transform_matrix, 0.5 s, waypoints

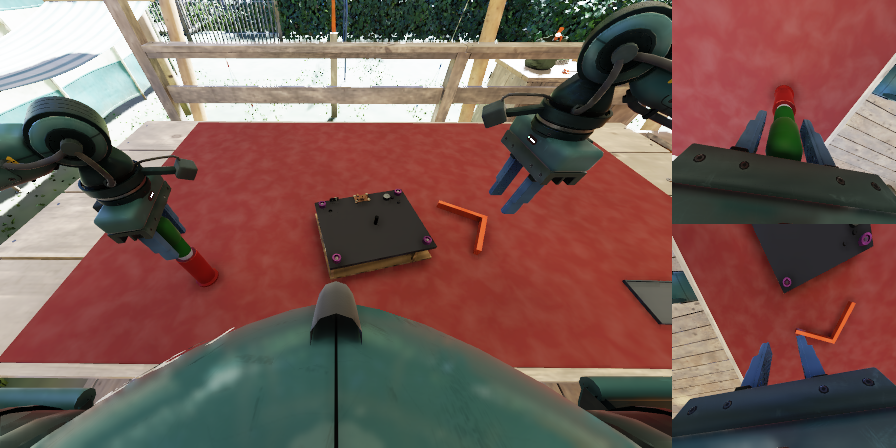R 389 -290 217, -1 0 -100, 100 0 -1, 36. L 348 300 147, 0 0 -100, -98 -21 0, 48. Base. Head 0 50. Camera 106 0 483, 64 0 -77, 0 -100 0
right matrix: 0.004 1.000 -0.005 0.389 1.000 -0.004 0.004 -0.290 0.004 -0.005 -1.000 0.217; gripper: 0.036
left matrix: 0.213 -0.977 0.000 0.348 -0.977 -0.213 -0.001 0.300 0.000 0.000 -1.000 0.147; gripper: 0.048
base: 0.000 0.000 0.000
head: 0.000 0.872

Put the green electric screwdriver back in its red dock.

right matrix: 0.005 1.000 -0.005 0.389 1.000 -0.004 0.006 -0.290 0.006 -0.005 -1.000 0.217
left matrix: 0.214 -0.977 0.000 0.348 -0.977 -0.214 -0.003 0.299 0.003 0.001 -1.000 0.164; gripper: 0.052
head: 0.000 0.871
